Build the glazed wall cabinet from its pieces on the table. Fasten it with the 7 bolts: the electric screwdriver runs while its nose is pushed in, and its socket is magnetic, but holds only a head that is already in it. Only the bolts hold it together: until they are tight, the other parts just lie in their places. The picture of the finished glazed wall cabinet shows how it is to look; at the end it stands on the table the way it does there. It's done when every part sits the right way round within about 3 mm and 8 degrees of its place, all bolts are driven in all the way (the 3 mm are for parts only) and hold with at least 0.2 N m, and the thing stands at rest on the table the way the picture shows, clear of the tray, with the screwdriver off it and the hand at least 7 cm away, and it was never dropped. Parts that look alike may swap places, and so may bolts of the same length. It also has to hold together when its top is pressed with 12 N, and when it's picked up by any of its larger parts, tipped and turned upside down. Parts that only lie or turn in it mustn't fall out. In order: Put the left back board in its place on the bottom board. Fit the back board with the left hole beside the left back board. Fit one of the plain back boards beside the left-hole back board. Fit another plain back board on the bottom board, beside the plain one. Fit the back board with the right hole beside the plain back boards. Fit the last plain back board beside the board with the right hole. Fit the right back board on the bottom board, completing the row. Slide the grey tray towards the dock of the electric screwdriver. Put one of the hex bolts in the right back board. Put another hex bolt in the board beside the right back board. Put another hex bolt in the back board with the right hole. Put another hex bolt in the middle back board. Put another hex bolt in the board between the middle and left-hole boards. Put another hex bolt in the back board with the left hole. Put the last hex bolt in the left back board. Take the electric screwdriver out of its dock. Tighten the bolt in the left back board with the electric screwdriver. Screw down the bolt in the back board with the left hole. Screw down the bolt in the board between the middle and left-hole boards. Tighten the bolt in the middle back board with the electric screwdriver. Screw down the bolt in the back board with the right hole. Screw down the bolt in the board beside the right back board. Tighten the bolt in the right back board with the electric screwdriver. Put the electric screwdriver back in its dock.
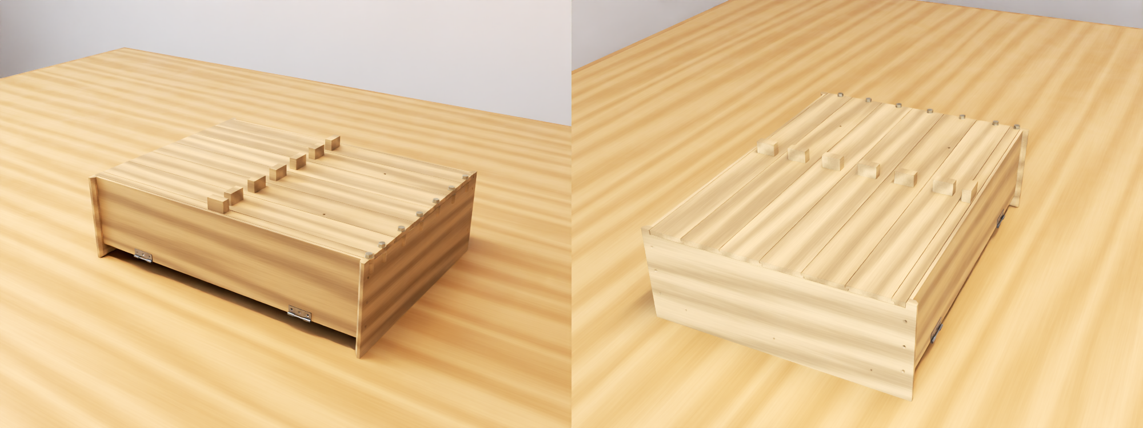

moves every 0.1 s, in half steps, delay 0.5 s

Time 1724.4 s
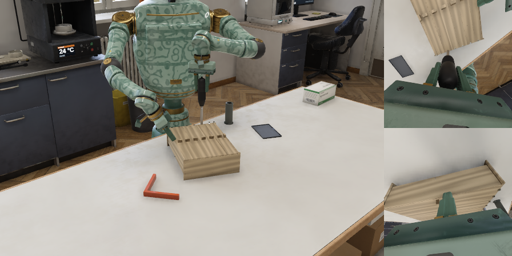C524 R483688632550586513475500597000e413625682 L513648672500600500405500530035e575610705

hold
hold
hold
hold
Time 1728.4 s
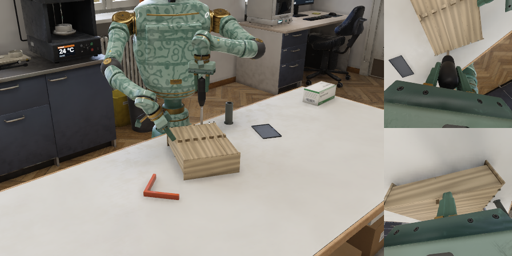C524 R483688632550586513475500597000e413625682 L513648672500600500405500530035e575610705

hold
hold
hold
hold
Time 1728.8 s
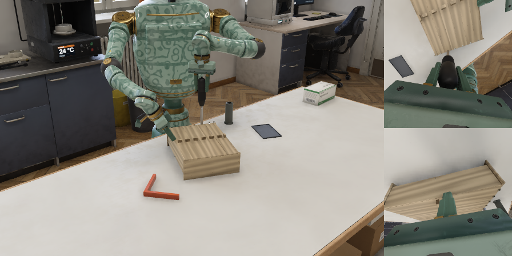C524 R483688632550586513475500597000e413625682 L513648672500600500405500530035e575610705

hold
hold
hold
hold
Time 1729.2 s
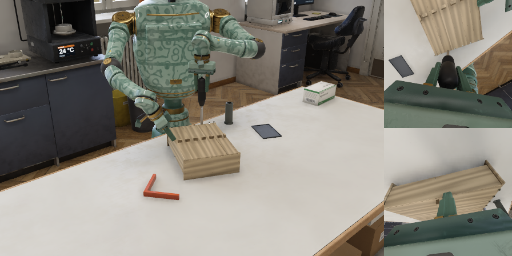C524 R483688632550586513475500597000e413625682 L513648672500600500405500530035e575610705

hold
hold
hold
hold
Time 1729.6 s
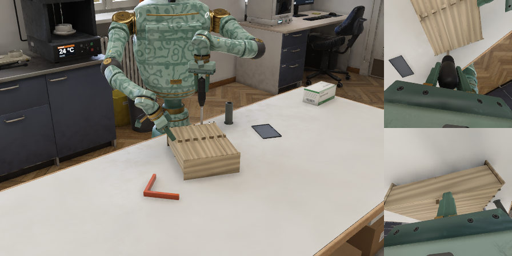C524 R483688632550586513475500597000e413625682 L513648672500600500405500530035e575610705

hold
hold
hold
hold
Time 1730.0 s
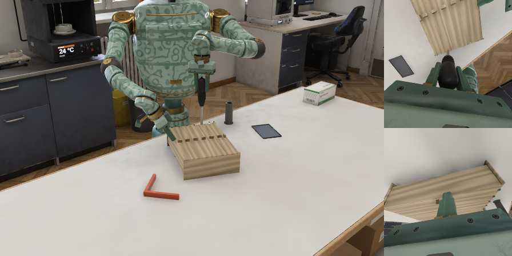C524 R483688632550586513475500597000e413625682 L513648672500600500405500530035e575610705

hold
hold
hold
hold
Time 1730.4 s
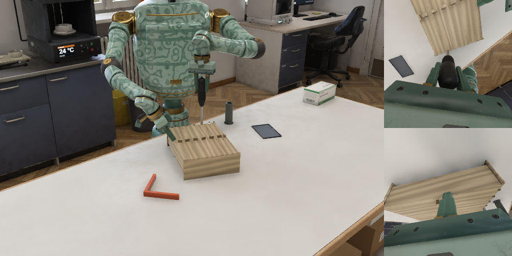C524 R483688632550586513475500597000e413625682 L513648672500600500405500530035e575610705

hold
hold
hold
hold
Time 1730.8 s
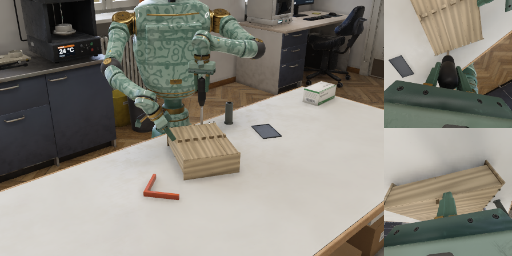C524 R483688632550586513475500597000e413625682 L513648672500600500405500530035e575610705

hold
hold
hold
hold
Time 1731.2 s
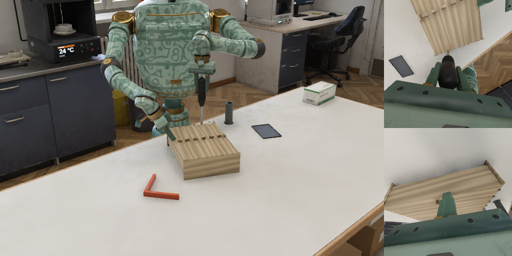C524 R483688632550586513475500597000e413625682 L513648672500600500405500530035e575610705

hold
hold
hold
hold
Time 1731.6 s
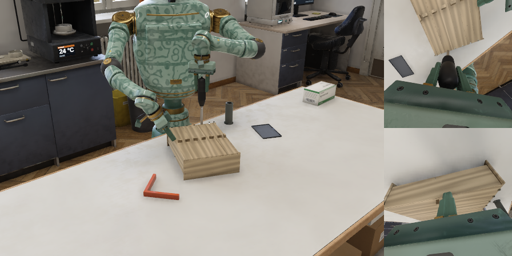C524 R483688632550586513475500597000e413625682 L513648672500600500405500530035e575610705

hold
hold
hold
hold
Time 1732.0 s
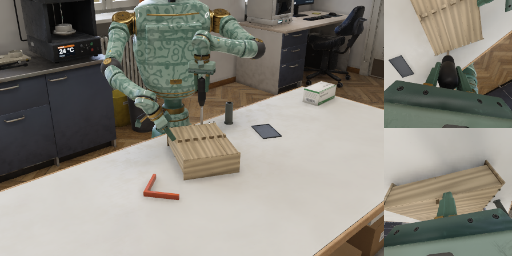C524 R483688632550586513475500597000e413625682 L513648672500600500405500530035e575610705

hold
hold
hold
hold
